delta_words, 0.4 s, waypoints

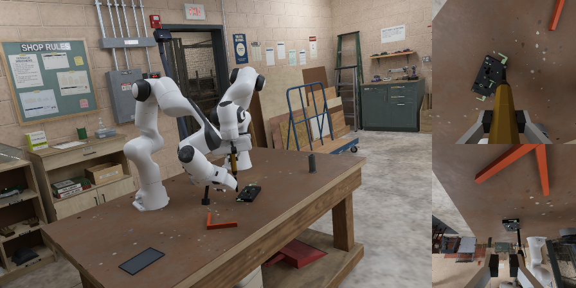R -44 473 1272, 36 75 55, -83 0 55, 13. L 31 413 1510, 1 100 0, -100 1 -9, 28. Camera 643, -3 21 98, 99 13 0

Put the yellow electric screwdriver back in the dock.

R right 0 L right 135 up 63 away 38 tipaway 0 close 28
